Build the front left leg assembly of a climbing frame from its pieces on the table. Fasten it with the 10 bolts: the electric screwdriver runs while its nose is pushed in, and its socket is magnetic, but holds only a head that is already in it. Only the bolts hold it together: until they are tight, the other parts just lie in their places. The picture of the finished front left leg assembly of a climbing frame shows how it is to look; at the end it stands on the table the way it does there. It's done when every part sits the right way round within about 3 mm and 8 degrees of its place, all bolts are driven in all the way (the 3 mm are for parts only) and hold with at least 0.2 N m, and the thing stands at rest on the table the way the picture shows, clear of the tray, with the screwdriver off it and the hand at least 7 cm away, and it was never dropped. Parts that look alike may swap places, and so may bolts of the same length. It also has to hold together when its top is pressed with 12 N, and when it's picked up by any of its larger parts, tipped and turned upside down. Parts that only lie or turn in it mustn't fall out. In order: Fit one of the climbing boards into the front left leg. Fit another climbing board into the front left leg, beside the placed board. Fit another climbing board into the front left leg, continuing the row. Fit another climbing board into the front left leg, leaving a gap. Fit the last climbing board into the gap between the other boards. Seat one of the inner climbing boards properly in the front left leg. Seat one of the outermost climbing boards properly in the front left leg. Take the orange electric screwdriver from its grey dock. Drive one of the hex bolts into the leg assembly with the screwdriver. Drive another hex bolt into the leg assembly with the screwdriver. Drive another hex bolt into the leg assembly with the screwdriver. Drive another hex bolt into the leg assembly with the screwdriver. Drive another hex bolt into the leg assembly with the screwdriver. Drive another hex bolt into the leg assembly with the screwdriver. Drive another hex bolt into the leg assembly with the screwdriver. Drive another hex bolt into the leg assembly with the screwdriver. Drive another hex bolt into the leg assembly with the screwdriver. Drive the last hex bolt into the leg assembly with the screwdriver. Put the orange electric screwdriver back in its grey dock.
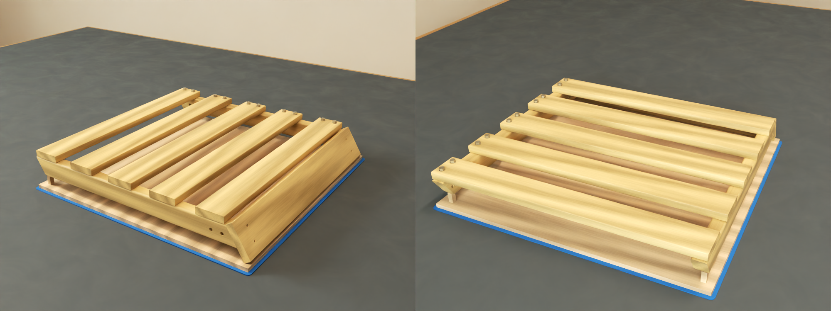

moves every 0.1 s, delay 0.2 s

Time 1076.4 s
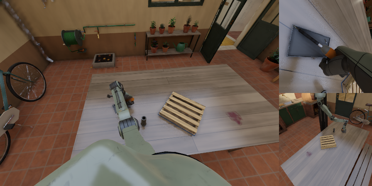C550 R480703374532570436530556577000t544576623i527549577m507548577r487545571e487640306 E550550

R497496500
R497497500
R497497500r499502498
R498497500
R500497500
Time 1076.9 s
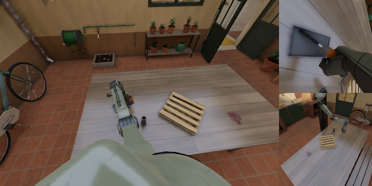C550 R480702374532569435532557576000t544576623i527549578m507548577r487545571e486638307 E550550

R503495500
R506492499500499501500
R507491500
R506493500
R503496500
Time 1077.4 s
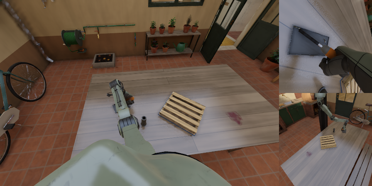C550 R481700373532569435531557576000t544576623i527549577m507548577r486545571e487639306 E550550

hold
R500499500r500501497
hold
hold
hold
Rr501502498
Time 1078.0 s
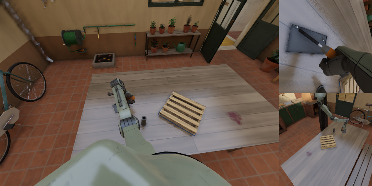C550 R483698373532569435531558576000t544576623i527549577m507548577r486545570e488640306 E550550

hold
hold
hold
Rm500507496
hold
Rr499501498
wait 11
Rr500502498
hold
hold
hold
hold
hold
Rr500502497
hold
hold
hold
hold
hold
hold
hold
hold
hold
Rr500501497
Rm499507495
hold
hold
R500499500501500500500
R500497502502498499500
R499495505503496497500
R498491510506492493500m500507496
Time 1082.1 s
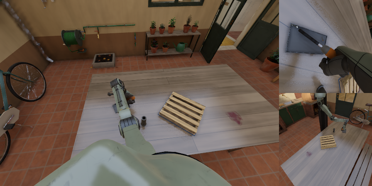C550 R483698374534569436530557577000t544576623i527549577m506548577r487545570e487640306 E550550

R496487515508487490500r500502498
R493483518510482486500
R491480519512479483500
R489480518513478482500
R486480517513478482500
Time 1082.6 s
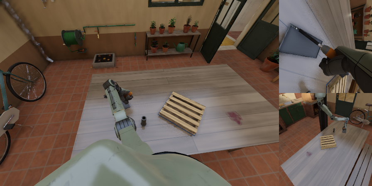C550 R481691382559567455521541589000t544576623i527549577m507548577r487545571e482640303 E550550

R484480515513477482500
R482480513513477482500m501507496
R480482509512478482500
R477482506512478482500
R475484504513477483500
